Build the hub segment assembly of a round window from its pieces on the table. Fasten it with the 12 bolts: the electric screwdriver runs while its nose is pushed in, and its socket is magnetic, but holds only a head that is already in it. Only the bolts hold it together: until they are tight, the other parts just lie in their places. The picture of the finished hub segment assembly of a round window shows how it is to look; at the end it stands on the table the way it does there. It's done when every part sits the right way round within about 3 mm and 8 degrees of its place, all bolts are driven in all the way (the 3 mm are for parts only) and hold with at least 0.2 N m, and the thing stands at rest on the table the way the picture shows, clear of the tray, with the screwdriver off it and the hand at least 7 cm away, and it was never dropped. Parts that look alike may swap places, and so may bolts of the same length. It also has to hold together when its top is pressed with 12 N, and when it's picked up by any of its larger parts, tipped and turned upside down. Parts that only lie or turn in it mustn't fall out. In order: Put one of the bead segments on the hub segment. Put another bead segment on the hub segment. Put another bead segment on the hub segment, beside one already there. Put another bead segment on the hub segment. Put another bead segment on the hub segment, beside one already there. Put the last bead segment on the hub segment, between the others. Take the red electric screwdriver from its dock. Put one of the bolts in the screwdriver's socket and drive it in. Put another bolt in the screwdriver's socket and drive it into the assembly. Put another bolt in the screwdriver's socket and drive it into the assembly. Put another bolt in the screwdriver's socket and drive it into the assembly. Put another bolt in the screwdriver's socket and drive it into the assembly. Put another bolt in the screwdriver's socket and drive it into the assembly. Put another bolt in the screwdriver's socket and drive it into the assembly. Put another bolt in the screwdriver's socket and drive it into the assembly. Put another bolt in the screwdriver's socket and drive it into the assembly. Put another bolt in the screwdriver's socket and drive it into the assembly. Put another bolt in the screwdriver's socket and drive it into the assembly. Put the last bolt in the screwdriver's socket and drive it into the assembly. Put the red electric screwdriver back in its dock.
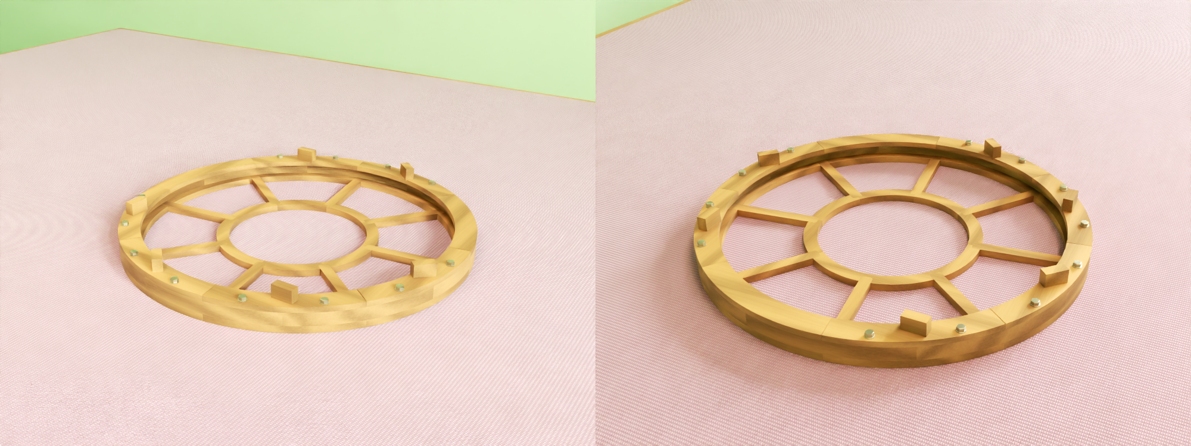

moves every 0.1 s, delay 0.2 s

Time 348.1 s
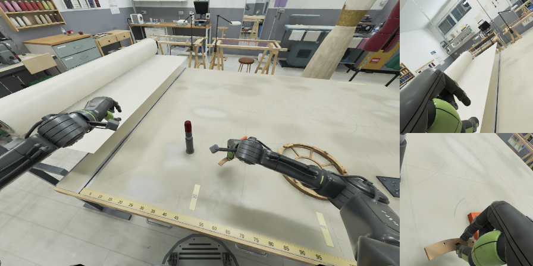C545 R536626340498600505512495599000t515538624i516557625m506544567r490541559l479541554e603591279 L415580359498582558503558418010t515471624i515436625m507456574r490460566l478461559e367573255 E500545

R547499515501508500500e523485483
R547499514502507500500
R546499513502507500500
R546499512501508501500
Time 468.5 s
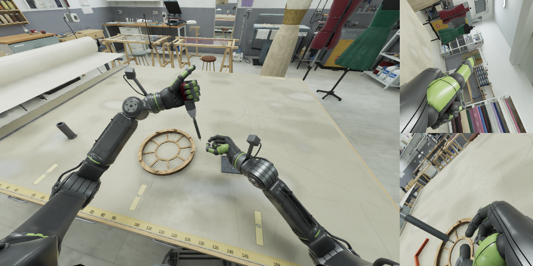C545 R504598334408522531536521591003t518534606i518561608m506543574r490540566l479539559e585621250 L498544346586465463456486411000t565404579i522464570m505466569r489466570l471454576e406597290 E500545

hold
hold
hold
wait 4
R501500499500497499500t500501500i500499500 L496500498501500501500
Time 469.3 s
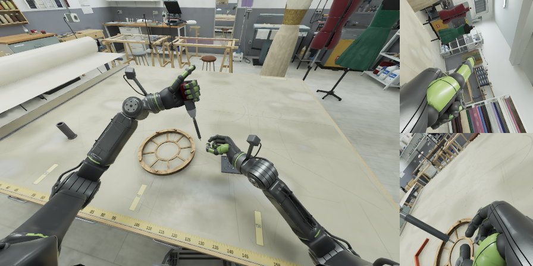C545 R504598334408522531536521591003t518534606i518561608m506543574r490540566l479539559e585621250 L498544346586465463456486411000t565404579i522464570m505466569r489466570l471454576e406597290 E500545

R504503500500492496500t500503499i500497499m500500498r500500498l500500499 L488504498502500502500
R506506502500484493500t501506498i501494498m501500497r500500497l500500497 L477508498503499503500
R508508503500476490500t501506497i501494497m501500497r500500497 L465510499505499504500
R511509504501473488500m500500497r500500497l501500497 L458512499506500505500r500498494
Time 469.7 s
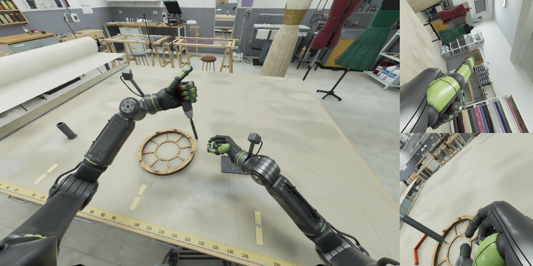C545 R505599334406526523528520594001t518535605i518559607m506543573r490540565l479539559e589618252 L494546346586467462456487411000t565404579i522464570m505466569r489466570l471454576e405598289 E500545

R512509506502473488500t499496502i499503502m500500502r500500502l500500502 L456512498506500506500
R512508506503473488500r500500502l500500502 L456511497506500506500
R511508505505472488500m500500502r500501503 L455511497506500505500
R510509505507471489500m500501502r500500502l500500502 L455513497506500505500e483496485
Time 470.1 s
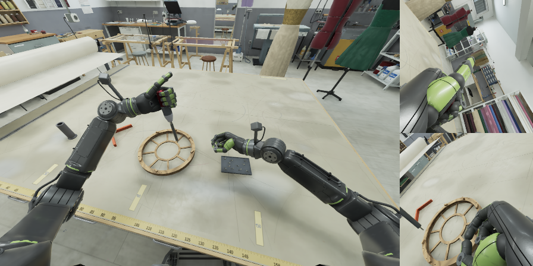C545 R509604336410542486493517598000t518538604i519556606m506543572r490540563l479539557e607598265 L476552346589477461458491409000t565404579i522464569m505466569r489466570l471454576e397599282 E500545

R508508504508470490500 L455515498506499505500
R507508503508471490500 L458516498506499505500
R507509503509471491500 L464517498506500505500
R507510502511471492500 L471517498505500504500
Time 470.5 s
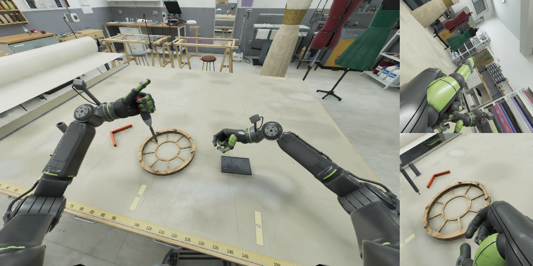C545 R514609337432559456453512588002t517535606i518559608m507544574r490540566l479539560e604592276 L456560346591486461460496408000t565404579i522464569m505466569r489466570l471454576e390598275 E500545

R508510501512471493500 L476518498503500504500
R508511501512471494500 L480519498503500503500
R507511501512471495500 L482520498503500503500
R507511501512471497500 L483520498503500503500
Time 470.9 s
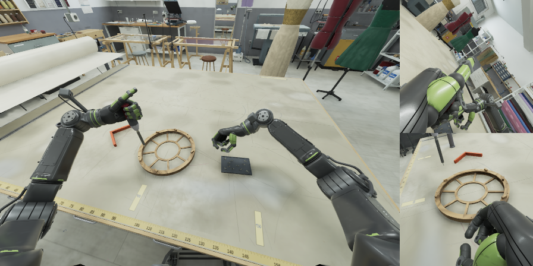C545 R519615338463573443421507561002t517535606i518559608m507544574r490540566l479539560e595590287 L444569346592494461461500408000t565404579i522464569m505466569r489466569l471454576e387598271 E500545

R508510501513471498500 L483520498503500503500
R510511500514472499500 L484521498503500503500
R511512500513472501500 L487521498502500503500
R512513500513471502500 L493521498e500501499
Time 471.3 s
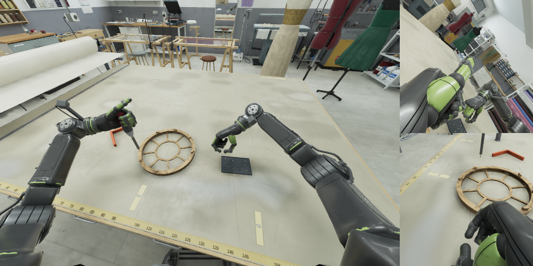C545 R523620339491585448402503522002t517535606i518559608m507544574r490540566l479539560e586587295 L435579345592498461461502408000t565404579i522464569m505466569r489466569l471454576e387599268 E500545

R513515500513471504500 L498521498501501501500
R515517499512471505500 L501517498
R515517499511471506500 L502508499
R516516500511471507500
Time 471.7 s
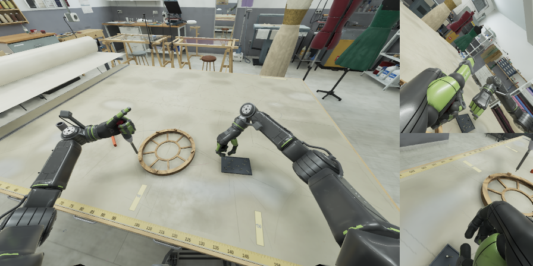C545 R528627340506593465402499479002t517535606i518559608m507544574r490540566l479539560e581585298 L432589345592500461461503408000t565404579i522464569m505466569r489466569l471454576e387600267 E500545

R516516500510472508500 L501498499501500502500
R515517500508471510500
R516517500507471511500e494497504
R515515500506474510500
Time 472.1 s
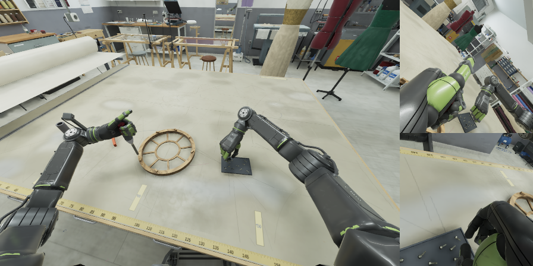C545 R536636341506599485425494434002t517535606i518559608m507544574r490540566l479539560e578586299 L432591345592501461461503408000t565404579i522464569m505466569r489466569l471454576e388601268 E500545

R513512500505480508500
R508509499503486506500
R504504499501493503500
hold
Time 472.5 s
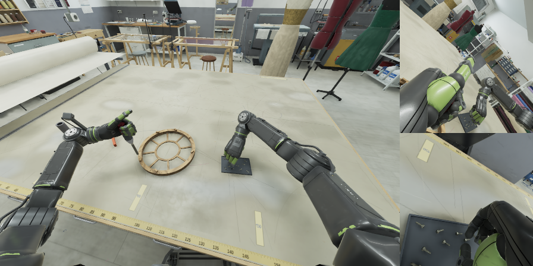C545 R540642341497600492449492415002t517535606i518559608m507544574r490540566l479539560e577586300 L432591345592501461461503408000t565404579i522464569m505466569r489466569l471454576e388601267 E500545

hold
hold
hold
hold
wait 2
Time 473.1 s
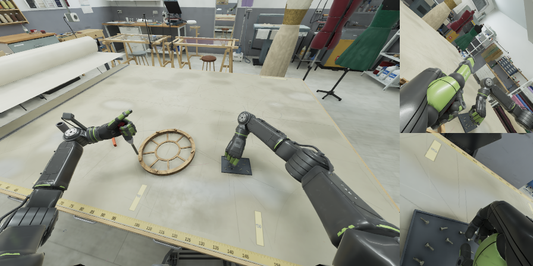C545 R541643341496600493452492413002t517535606i518559608m507544574r490540566l479539560e576586300 L432591345592501461461503408000t565404579i522464569m505466569r489466569l471454576e388601267 E500545

hold
hold
hold
hold
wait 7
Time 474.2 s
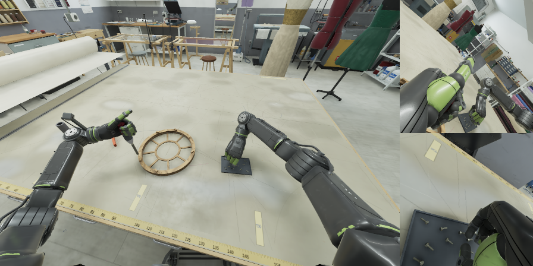C545 R541643341496600493452492413002t517535606i518559608m507544574r490540566l479539560e576586300 L432591345592501461461503408000t565404579i522464569m505466569r489466569l471454576e388601267 E500545

hold
hold
hold
hold
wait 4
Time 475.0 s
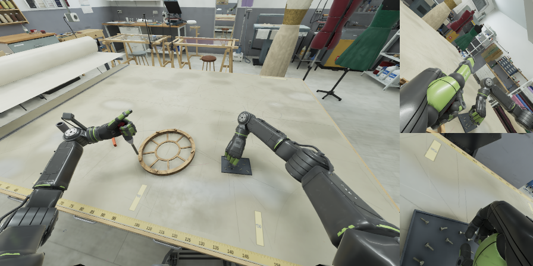C545 R541643341496600493452492413002t517535606i518559608m507544574r490540566l479539560e576586300 L432591345592501461461503408000t565404579i522464569m505466569r489466569l471454576e388601267 E500545

hold
hold
hold
hold
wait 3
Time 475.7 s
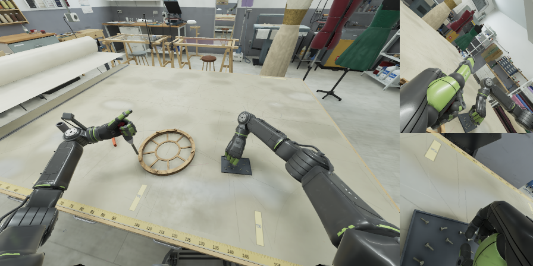C545 R541643341496600493452492413002t517535606i518559608m507544574r490540566l479539560e576586300 L432591345592501461461503408000t565404579i522464569m505466569r489466569l471454576e388601267 E500545

hold
hold
hold
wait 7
L501500498
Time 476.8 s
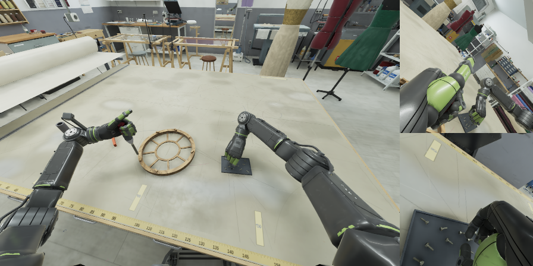C545 R541643341496600493452492413002t517535606i518559608m507544574r490540566l479539560e576586300 L432591345592501461461503408000t565404579i522464569m505466569r489466569l471454576e388601267 E500545

L501503498
L501504498
L501502498
L501500499
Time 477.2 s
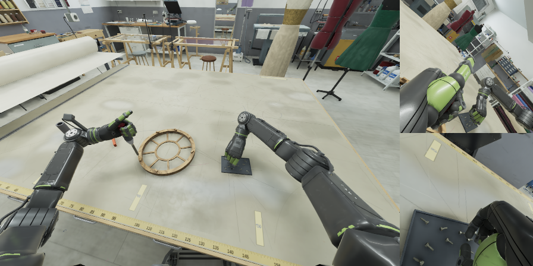C545 R541643341496600493452492413002t517535606i518559608m507544574r490540566l479539560e576586300 L432592345592501461461503408000t565404579i522464569m505466569r489466569l471454576e388601267 E500545

L500499500
L500499500
L500499500
L500499500
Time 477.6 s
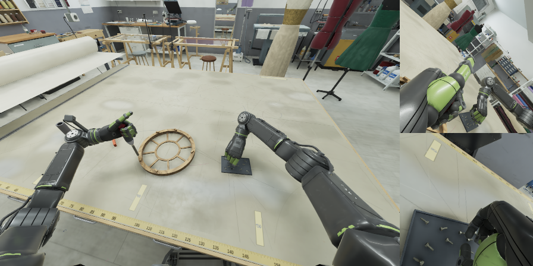C545 R541643341496600493452492413002t517535606i518559608m507544574r490540566l479539560e576586300 L432593345592501461461503408000t565404579i522464569m505466569r489466569l471454576e388601267 E500545

L501499500
L502500499
L502499498
L501499498
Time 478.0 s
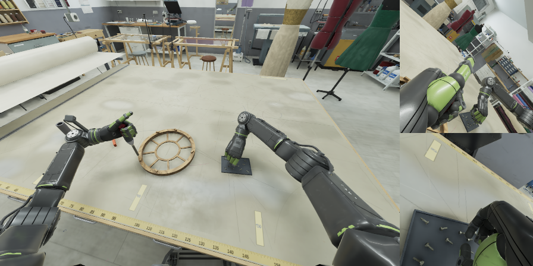C545 R541643341496600493452492413002t517535606i518559608m507544574r490540566l479539560e576586300 L432593346592501461461503408000t565404579i522464569m505466569r489466569l471454576e389601268 E500545

L501500498
L501500499
hold
hold
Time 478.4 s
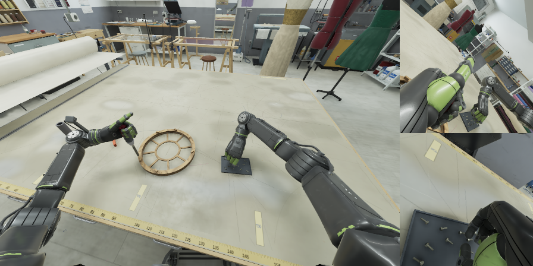C545 R541643341496600493452492413002t517535606i518559608m507544574r490540566l479539560e576586300 L432594346592501461461503408000t565404579i522464569m505466569r489466569l471454576e389602268 E500545

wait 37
L501500498
L501503498
L501505499
L501505499
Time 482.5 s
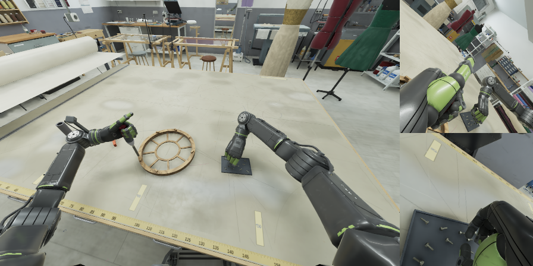C545 R541643341496600493452492413002t517535606i518559608m507544574r490540566l479539560e576586300 L432594345592501461461503408000t565404579i522464569m505466569r489466569l471454576e389602268 E500545

R501499499 L501506499
hold
L501504500
L501505499
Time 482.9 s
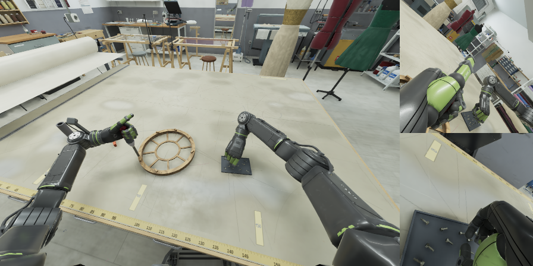C545 R540643342496600493452492413002t517535606i518559608m507544574r490540566l479539560e576586301 L432596346592502461461504408000t565404579i522464569m505466569r489466569l471454576e389602268 E500545

hold
L500504499
hold
L500505500
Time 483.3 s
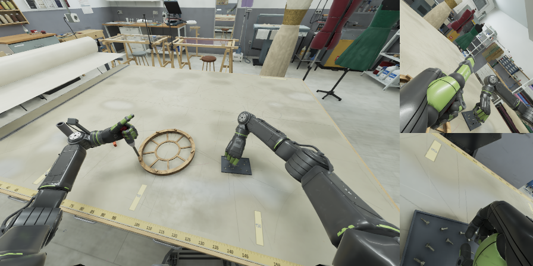C545 R541643342496600493452492413002t517535606i518559608m507544574r490540566l479539560e576586301 L432596346592502461461504408000t565404579i522464569m505466569r489466569l471454576e389602268 E500545

hold
hold
hold
L500505499499500499500
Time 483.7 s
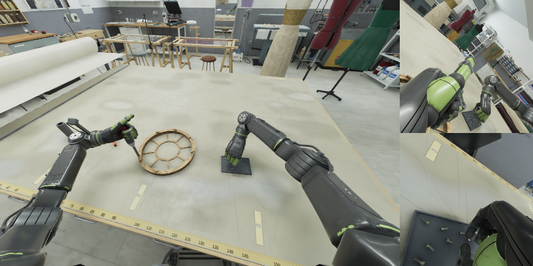C545 R540642342496600493452492413002t517535606i518559608m507544574r490540566l479539560e576586301 L432597346592502461461504408000t565404579i522464569m505466569r489466570l471454576e389602269 E500545

hold
hold
L501505499
hold
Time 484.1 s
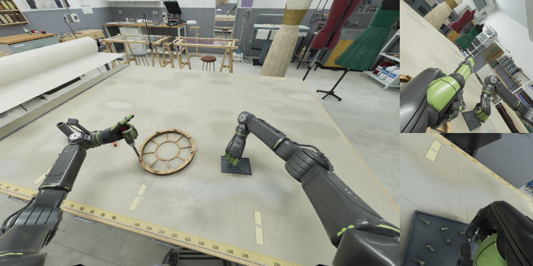C545 R540643342496600493452492413002t517535606i518559608m507544574r490540566l479539560e576586301 L432597346592502461461504408000t565404579i522464569m505466569r489466570l471454576e389602268 E500545

hold
L500505499
hold
hold
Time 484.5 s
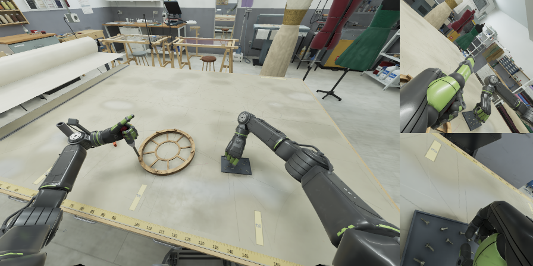C545 R540642342496600493452492413002t517535606i518559608m507544574r490540566l479539560e576586301 L432597346592502461461504408000t565404579i522464569m505466569r489466570l471454576e389602268 E500545

L500505499
hold
L501505499
hold
